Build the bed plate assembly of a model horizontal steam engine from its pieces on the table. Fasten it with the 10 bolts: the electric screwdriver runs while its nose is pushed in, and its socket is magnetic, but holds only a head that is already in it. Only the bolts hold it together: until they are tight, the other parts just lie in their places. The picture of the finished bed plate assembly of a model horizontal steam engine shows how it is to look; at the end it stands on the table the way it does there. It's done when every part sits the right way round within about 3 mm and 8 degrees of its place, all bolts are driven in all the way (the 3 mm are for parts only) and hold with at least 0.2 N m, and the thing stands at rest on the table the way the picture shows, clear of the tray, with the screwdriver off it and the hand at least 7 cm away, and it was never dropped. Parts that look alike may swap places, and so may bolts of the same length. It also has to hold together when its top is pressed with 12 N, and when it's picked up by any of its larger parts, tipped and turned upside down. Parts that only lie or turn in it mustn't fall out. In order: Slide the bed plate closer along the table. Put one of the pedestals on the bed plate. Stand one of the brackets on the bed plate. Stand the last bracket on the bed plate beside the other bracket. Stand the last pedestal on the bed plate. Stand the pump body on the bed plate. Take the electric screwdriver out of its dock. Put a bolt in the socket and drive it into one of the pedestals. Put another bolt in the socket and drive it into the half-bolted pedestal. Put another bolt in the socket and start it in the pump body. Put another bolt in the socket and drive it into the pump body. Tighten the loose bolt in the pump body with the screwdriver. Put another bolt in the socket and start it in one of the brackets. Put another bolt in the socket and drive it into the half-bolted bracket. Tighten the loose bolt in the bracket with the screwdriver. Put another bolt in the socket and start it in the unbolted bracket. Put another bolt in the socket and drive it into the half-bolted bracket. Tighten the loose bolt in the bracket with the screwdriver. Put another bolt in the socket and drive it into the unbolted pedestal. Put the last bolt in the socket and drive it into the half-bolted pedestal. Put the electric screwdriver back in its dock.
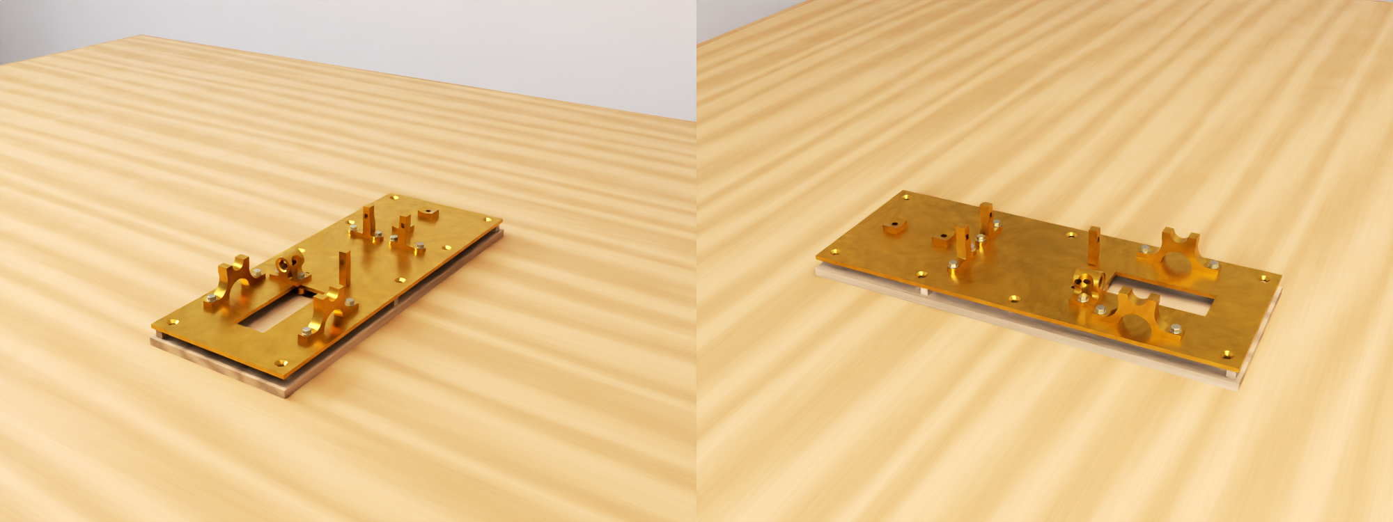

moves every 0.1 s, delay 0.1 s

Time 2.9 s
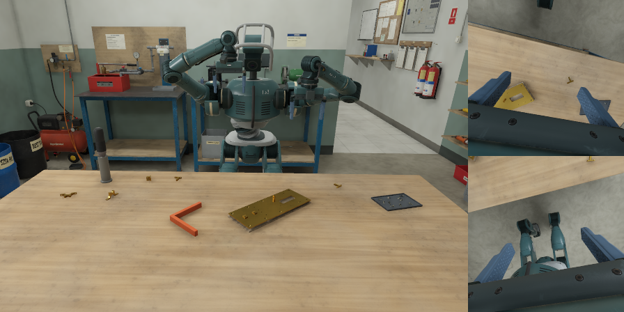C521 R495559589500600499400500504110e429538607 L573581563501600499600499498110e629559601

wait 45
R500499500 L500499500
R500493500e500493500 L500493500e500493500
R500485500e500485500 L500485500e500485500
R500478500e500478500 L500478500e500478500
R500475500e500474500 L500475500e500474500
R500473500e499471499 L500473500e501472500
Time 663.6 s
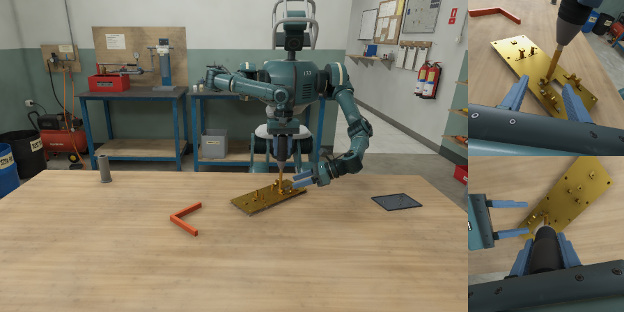C521 R544604518502600496400502496037e481541564 L555630514413545519521499598056e635597572

hold
hold
hold
hold
hold
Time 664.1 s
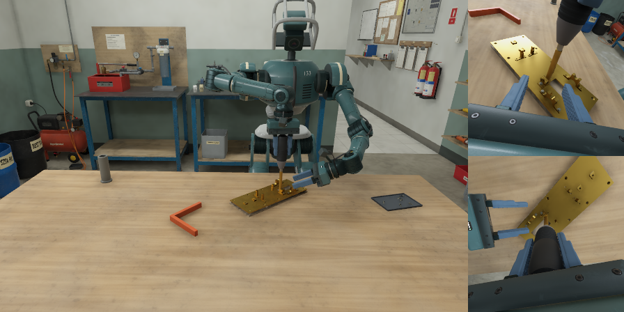C521 R544604518502600496400502496037e481541564 L555630514413545519521499598056e635597572

hold
hold
hold
hold
hold
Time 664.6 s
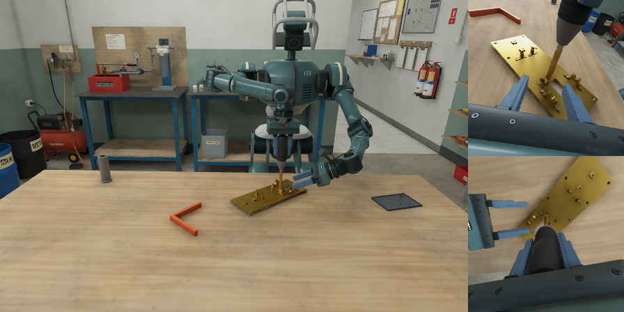C521 R544604518502600496400502496037e481541564 L555630514413545519521499598056e635597572

hold
hold
hold
hold
R500498501
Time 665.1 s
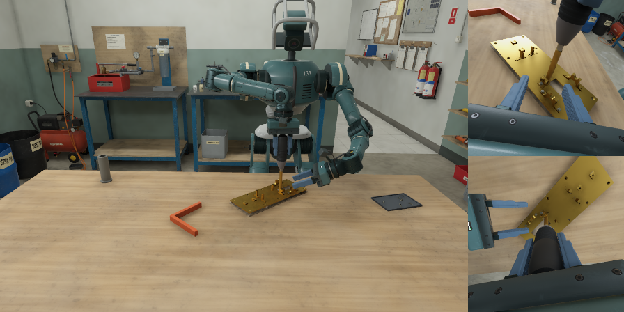C521 R544604518502600496400502496037e481541564 L555630514413545519521499598056e635597572

R499490501
R501484499501500500500
R505482495502500501500
R509488491502500502500
R511494488502500502500
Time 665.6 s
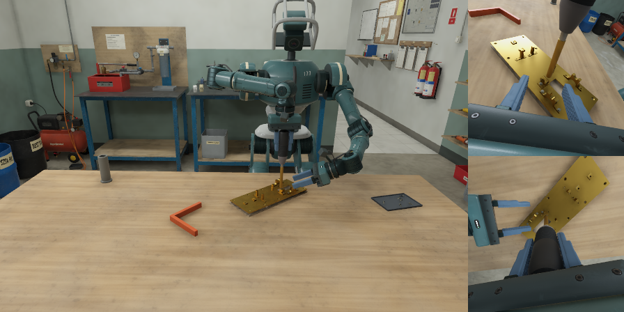C521 R546598516500600499400500496037e485539563 L555630514413545519521499598056e635597572

R510499489502500501500
R505504493501499501500
R501505497
R500503499
hold
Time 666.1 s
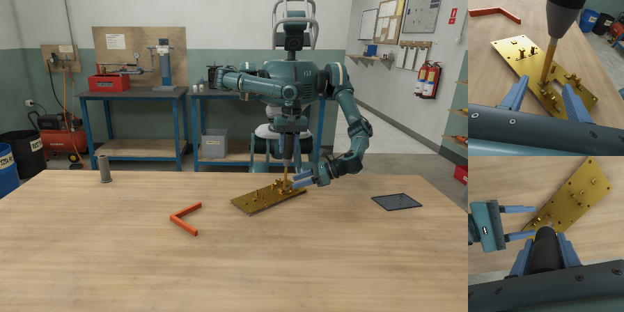C521 R549600513499600501400499495037e491540561 L555630514413545519521499598056e635597572

hold
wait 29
R499499499
R499500499
R499502500
R499504500
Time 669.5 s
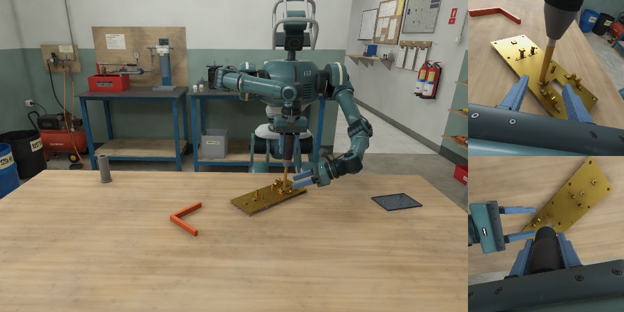C521 R549600512499600500400499495037e490541561 L555630514413545519521499598056e635597572

R500506500
R500506500
R500505500
R500505500
R500507500
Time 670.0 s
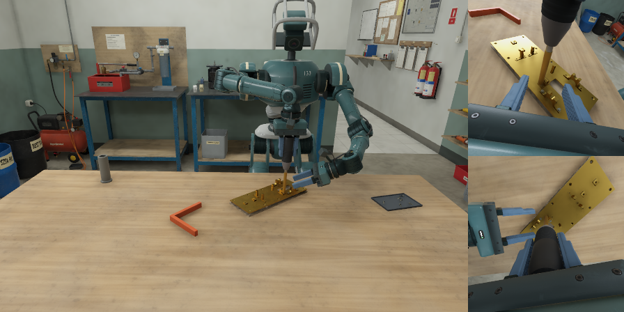C521 R548603512499600500400499495037e491542560 L555630514413545519521499598056e635597572

R500508501
R500508501
hold
R500506500
R500506500
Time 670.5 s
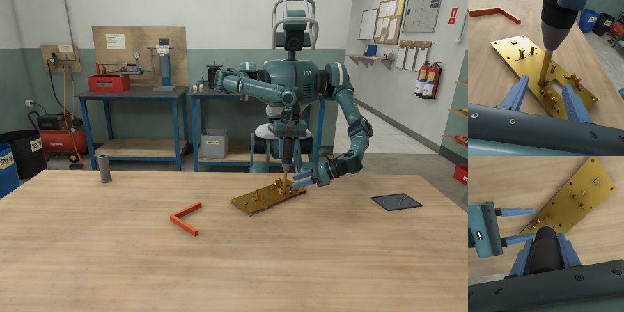C521 R549604513499600501400499495037e491543560 L555630514413545519521499598056e635597572

hold
hold
hold
hold
hold
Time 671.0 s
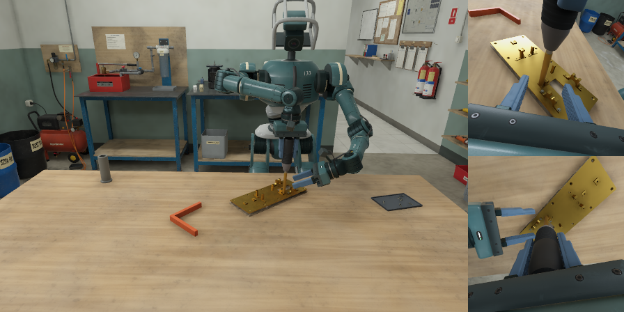C521 R549604513498600501400498495037e491543560 L555630514413545519521499598056e635597572

R500505499
hold
hold
hold
hold
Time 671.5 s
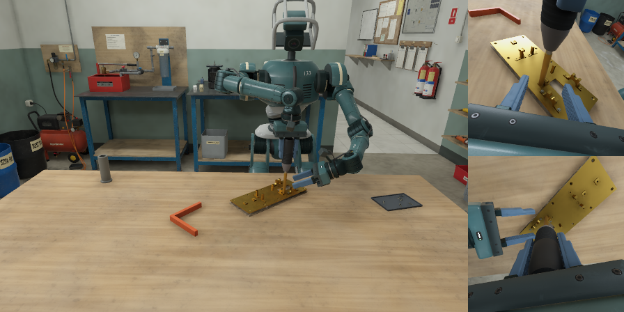C521 R549604513498600501400498495037e491543560 L555630514413545519521499598056e635597572

R500505499
hold
R500506499
hold
hold
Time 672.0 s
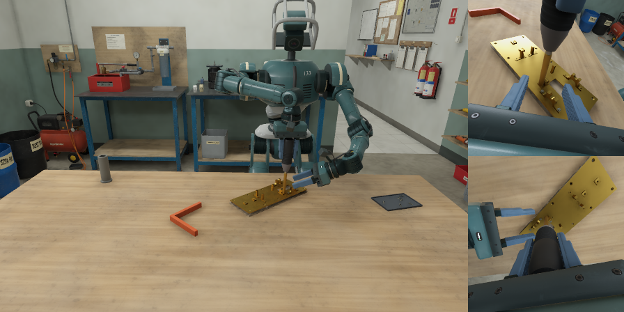C521 R549604512498600501400499495037e491543560 L555630514413545519521499598056e635597572

hold
R500506500
hold
hold
hold
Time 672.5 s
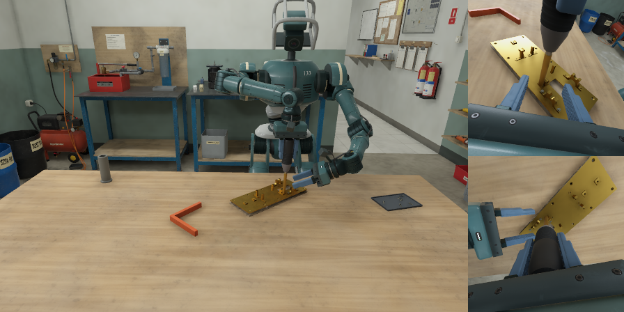C521 R549605513498600501400498495037e491543560 L555630514413545519521499598056e635597572

hold
hold
hold
hold
hold
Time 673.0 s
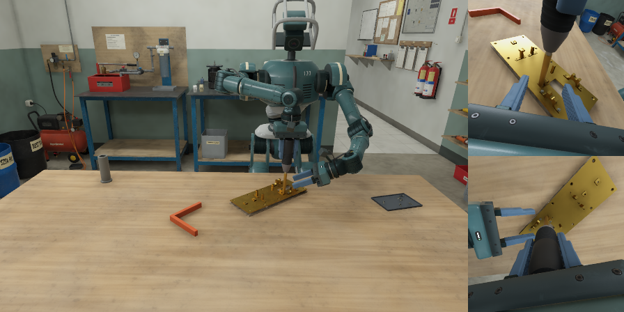C521 R549605513498600501400498495037e491543560 L555630514413545519521499598056e635597572

hold
hold
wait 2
R500503499
R501501499
R501500500
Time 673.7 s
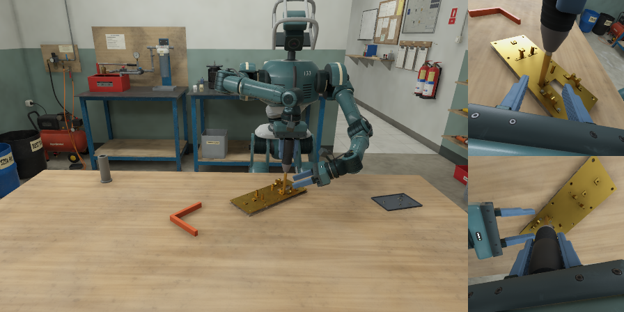C521 R549604512498600501400498495037e491543560 L555630514413545519521499598056e635597572

R500499500
R500500500
hold
hold
hold
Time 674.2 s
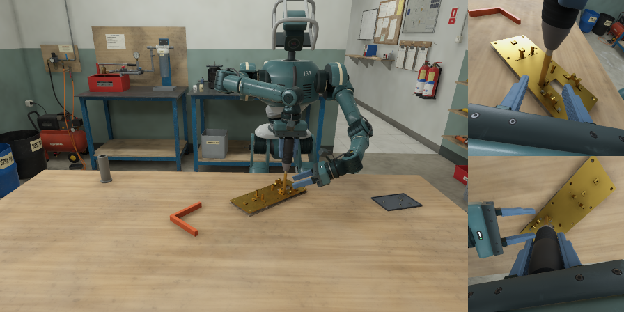C521 R549604513498600501400498495037e491542560 L555630514413545519521499598056e635597572

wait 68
R500496500 L505499499499501498500
R501487499 L515498498498502494500
R501475498 L527497496497504490490
R501466499 L538496495497505486500
R500463500e503480503 L546496494496506483482
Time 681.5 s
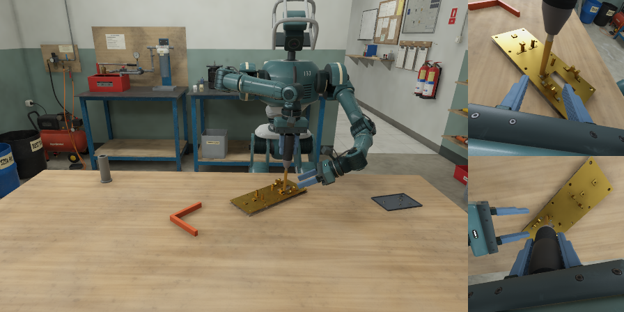C521 R549597512499600501400499495037e491539561 L564629513419555521525500597056e640592570

R499462501 L551495494494507481500
R504463503 L554495494493507480474
R512467507 L554496494493507480500
R522477513 L555498493493507480472
R532491519499501499500 L556499492492507479500
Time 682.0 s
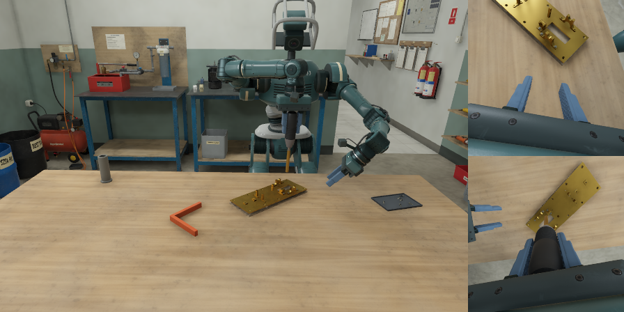C521 R552578514499600500400499495037e495530562 L593626509448583521537500593037e652580568

R534499520 L557498492491507480482
R530500518499500499500 L558498494491508480500
R522498514 L557500494490508480494
R515498509 L556504493489507480500
R509499505 L556507493489507481500
